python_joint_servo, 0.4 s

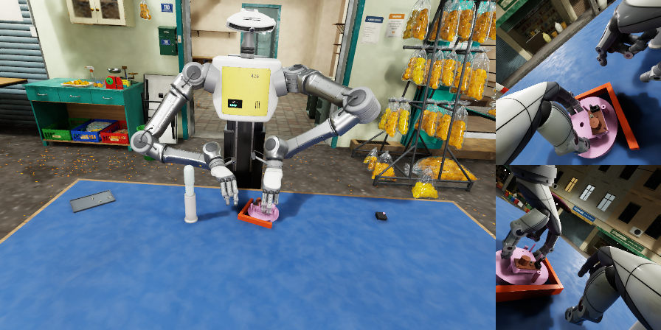R joints 26 38 -73 118 -30 -57 78, 523 -21 58, 45 22 -87, 78 37 50, 43, tips 12 10 134, 16 92 136, 7 47 80, -11 44 71. L joints 78 47 -122 129 13 -70 127, 501 113 36, -2 0 -100, -100 6 2, 47, tips 13 -18 134, 26 -80 136, 7 -82 135, -11 -43 70. Torso joints 718. Base. Camera 1391 39 628, -90 -1 -43, -3 100 5
right.servo_j([0.446, 0.659, -1.270, 2.063, -0.523, -0.994, 1.359])
right.gripper.move(0.043)
right.move_thumb(0.012, 0.010, 0.134)
right.move_index(0.016, 0.092, 0.136)
right.move_middle(0.007, 0.047, 0.080)
right.move_ring(-0.011, 0.044, 0.071)
left.servo_j([1.367, 0.816, -2.135, 2.250, 0.225, -1.228, 2.220])
left.gripper.move(0.047)
left.move_thumb(0.013, -0.018, 0.134)
left.move_index(0.026, -0.080, 0.136)
left.move_middle(0.007, -0.082, 0.135)
left.move_ring(-0.011, -0.043, 0.070)
torso.move(0.718)
base.move(0.000, 0.000, 0.000)

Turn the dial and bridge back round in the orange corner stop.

right.servo_j([0.446, 0.659, -1.271, 2.061, -0.525, -0.992, 1.361])
left.servo_j([1.366, 0.788, -2.118, 2.243, 0.270, -1.279, 2.265])
left.gripper.move(0.032)
left.move_thumb(0.013, -0.021, 0.134)
left.move_index(0.025, -0.080, 0.135)
left.move_middle(0.007, -0.080, 0.136)
